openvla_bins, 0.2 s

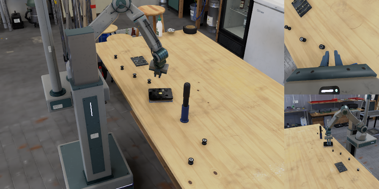R 98 -122 1899, -3 46 89, 96 25 -10, 17. Base. Camera 1006, -1 -84 -54

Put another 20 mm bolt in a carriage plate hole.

120 109 154 111 137 148 39 128 128 128
